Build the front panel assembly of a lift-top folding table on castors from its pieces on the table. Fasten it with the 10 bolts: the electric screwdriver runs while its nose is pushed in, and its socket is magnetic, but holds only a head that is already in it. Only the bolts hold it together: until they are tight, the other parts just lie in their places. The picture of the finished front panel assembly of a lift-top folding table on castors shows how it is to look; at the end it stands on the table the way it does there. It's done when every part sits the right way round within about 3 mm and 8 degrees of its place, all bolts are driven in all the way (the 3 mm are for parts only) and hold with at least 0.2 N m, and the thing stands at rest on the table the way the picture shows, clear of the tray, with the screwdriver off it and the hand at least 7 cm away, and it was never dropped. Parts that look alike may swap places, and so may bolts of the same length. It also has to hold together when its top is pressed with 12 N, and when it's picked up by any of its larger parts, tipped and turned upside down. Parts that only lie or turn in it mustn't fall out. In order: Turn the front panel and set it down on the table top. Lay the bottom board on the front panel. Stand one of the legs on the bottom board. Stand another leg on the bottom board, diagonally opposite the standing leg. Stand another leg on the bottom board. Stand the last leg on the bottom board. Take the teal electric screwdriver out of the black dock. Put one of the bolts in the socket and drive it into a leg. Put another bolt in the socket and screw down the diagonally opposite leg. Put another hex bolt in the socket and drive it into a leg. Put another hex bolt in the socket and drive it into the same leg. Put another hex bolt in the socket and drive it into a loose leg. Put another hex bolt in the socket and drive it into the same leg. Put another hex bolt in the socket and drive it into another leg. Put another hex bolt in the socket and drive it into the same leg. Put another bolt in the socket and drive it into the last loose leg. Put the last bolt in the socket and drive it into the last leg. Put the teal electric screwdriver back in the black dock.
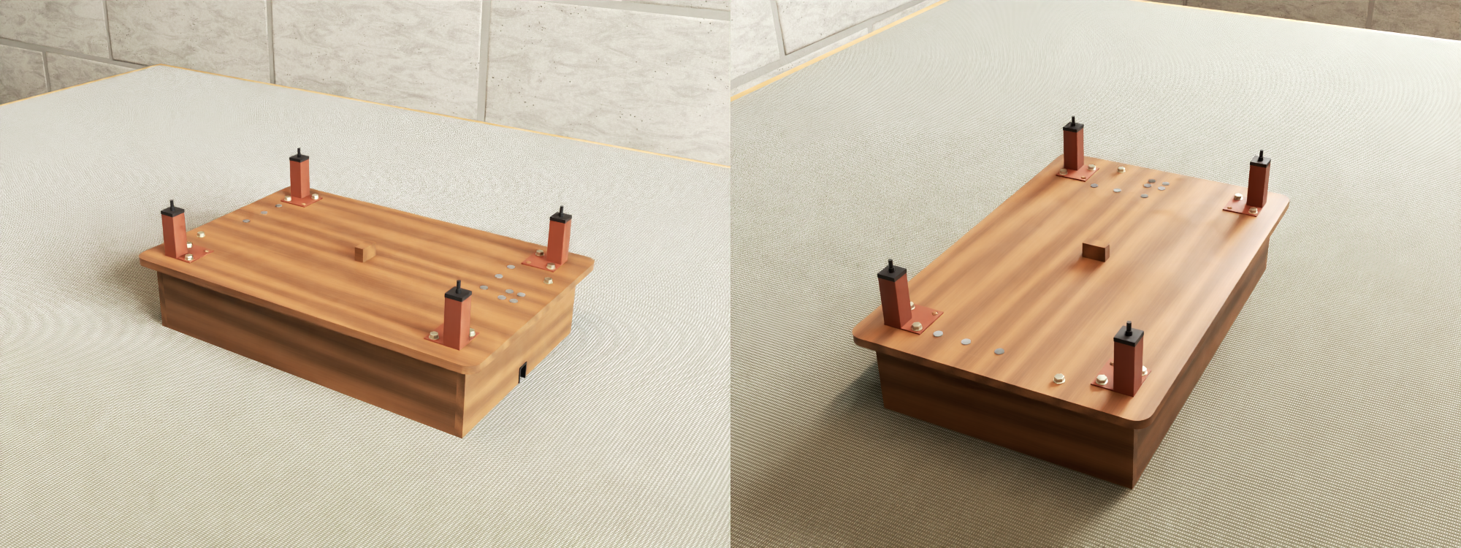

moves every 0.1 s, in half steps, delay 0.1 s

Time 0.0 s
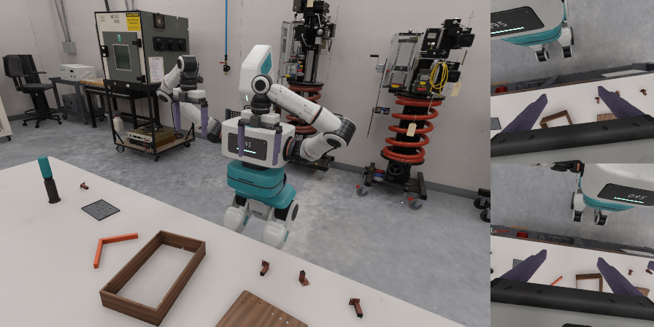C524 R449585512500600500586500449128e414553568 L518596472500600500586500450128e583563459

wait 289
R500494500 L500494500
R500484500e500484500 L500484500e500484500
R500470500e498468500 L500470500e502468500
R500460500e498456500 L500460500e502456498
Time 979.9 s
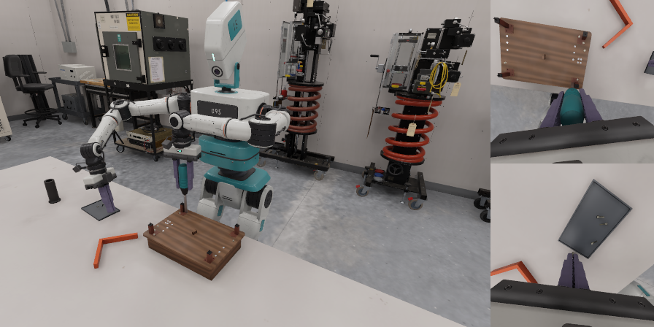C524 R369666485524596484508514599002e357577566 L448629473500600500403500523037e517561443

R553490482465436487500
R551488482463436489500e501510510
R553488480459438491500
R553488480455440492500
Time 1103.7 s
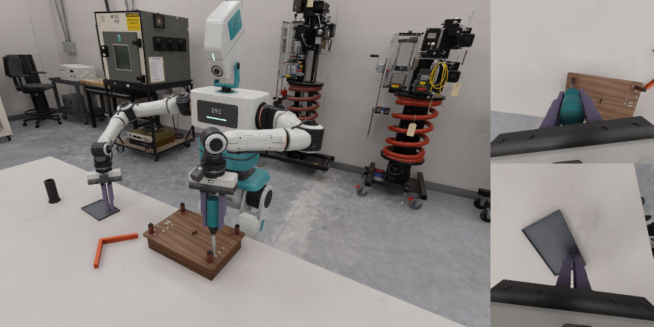C524 R360671496508598481593500537006e357582581 L483625411499600499403499524037e553563441

hold
hold
R500500500
R500494500 L500498500
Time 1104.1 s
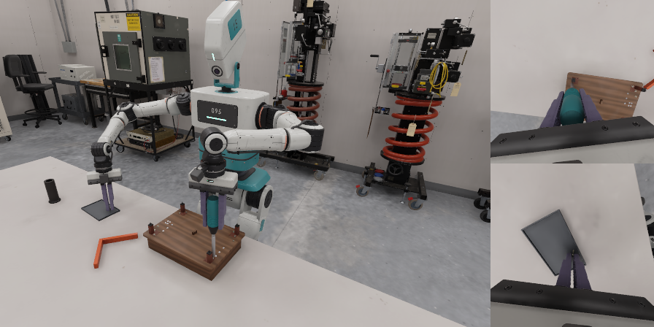C524 R360671496508598481593500537006e357582581 L483625411499600499403499524037e553563441

R498488496 L500500500
R491486489 L500502498
R489492485 L500504498
R491502487 L498504500
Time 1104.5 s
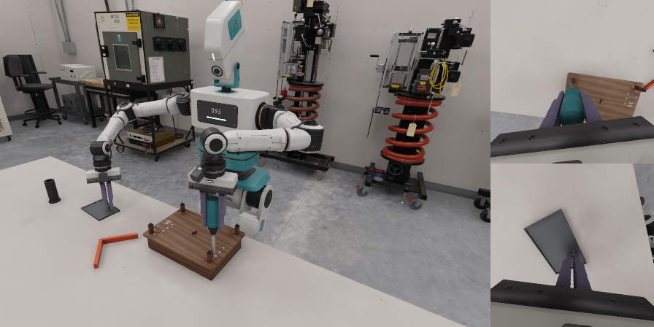C524 R359669495508598481593500537006e357582580 L483626411499600499403499524037e553563441

R495510490 L498504500
R498512496 L500504500
R498508500
hold
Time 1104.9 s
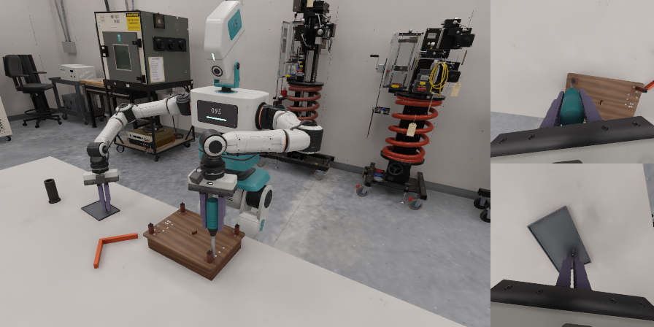C524 R357671493508598481593500537006e357583578 L482627410499600499403499523037e552563441

L500504500
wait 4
R500500500500500500514
R500500500500500500505 L500508498
hold
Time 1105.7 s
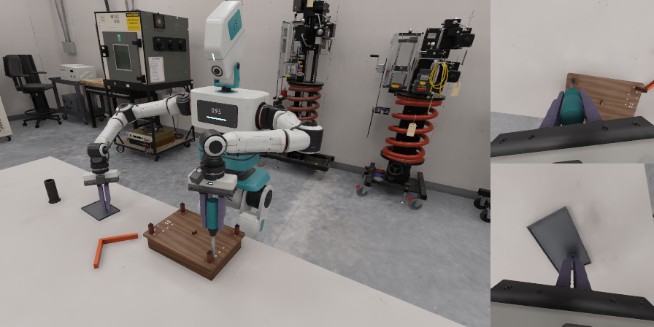C524 R357671493508598481593500537006e357583578 L482627410499600499403499523037e552563441

L502508498
hold
hold
hold
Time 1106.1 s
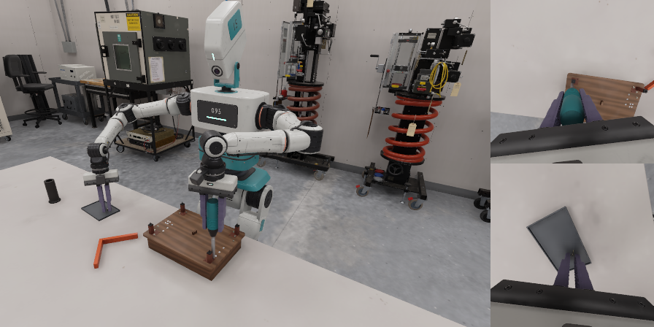C524 R357671493508598481593500537011e357583578 L483627410499600500403499523037e552563441

hold
hold
hold
hold
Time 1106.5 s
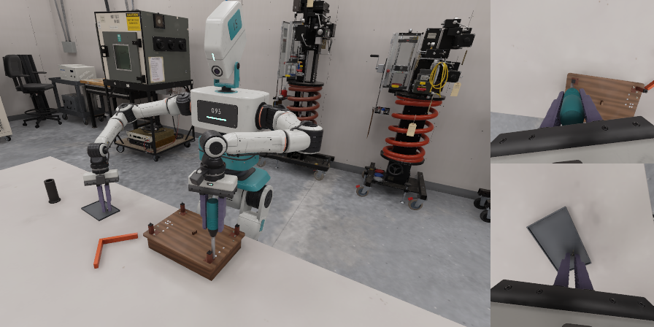C524 R357671493508598481593500537011e357583578 L483627410499600500403499523037e552563441

hold
hold
hold
hold
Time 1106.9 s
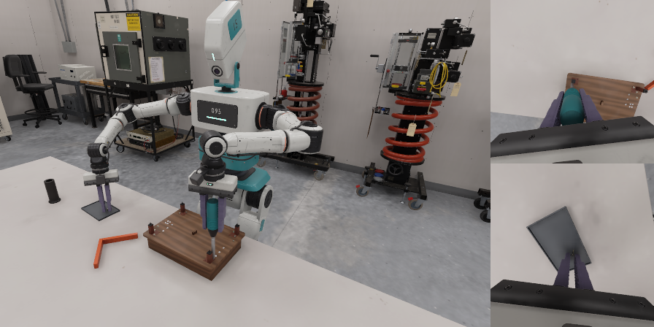C524 R357671493508598481593500537011e357583578 L483627410499600500403499523037e552564441

hold
hold
hold
R500496500500498500500 L500506498
R500490500500492502500 L500508498
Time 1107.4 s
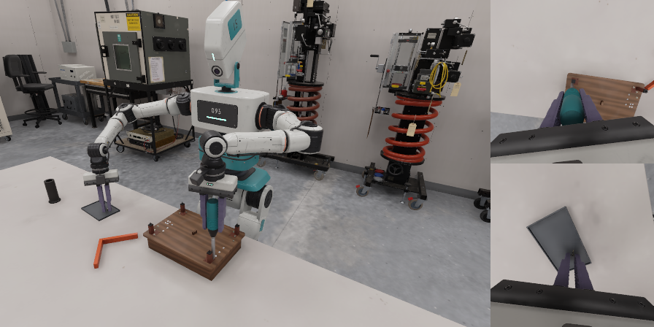C524 R357671493508598481593500537011e357583578 L483627410499600500403499523037e552564441

R500488500500480504500
R498488502501466508500 L502508498
R498490502501452510500
R498494502501440512500e497490492 L502508498
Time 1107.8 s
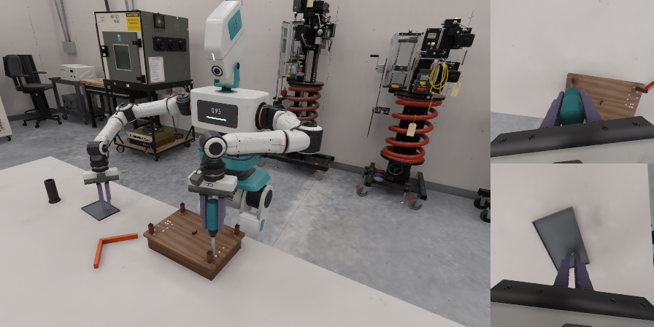C524 R357668494507598482584504554011e357582578 L483628410499600500403499523037e552564441

R498498502501434512500
R498498502501430514500 L500508498
R498498504501428512500
R500500504501428512500
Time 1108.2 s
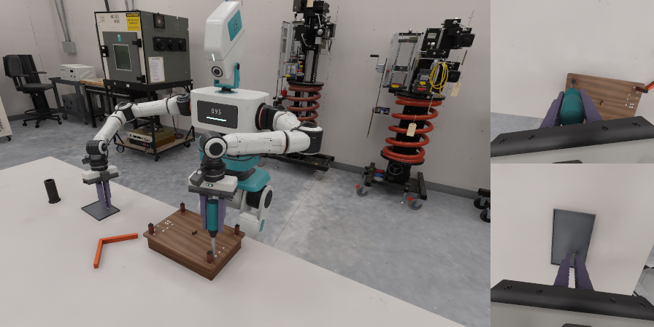C524 R357668494506599486552509585011e357581576 L482628410499600500403499523037e552564441

R498500502501428512500
R498500504503428510500 L502508498
R498500504505428510500
R500500502503428510500 L500508498
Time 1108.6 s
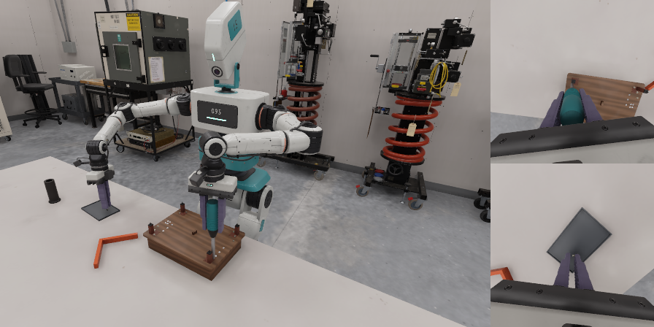C524 R357668496504599490492510599011e357581574 L483628410499600500403499523037e552564441

R500498502503428508500
R498498502504428506500e499492490 L500508500
R496500504504428506500
R498500504504428506500 L500508498
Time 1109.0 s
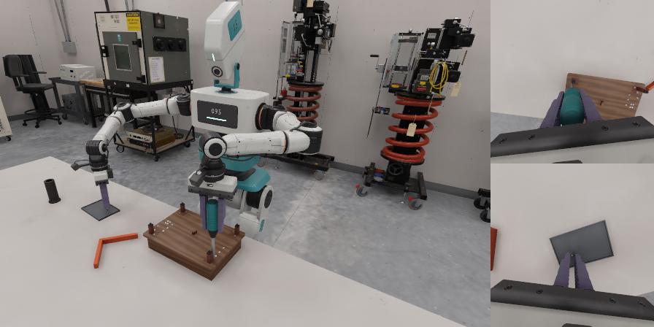C524 R357667496503600495441506580011e357580572 L482628410499600500403499523037e552564441

R498500504504428506500
R496498502504428504500 L500508498
R496498504504428502500
R498500504504428502500
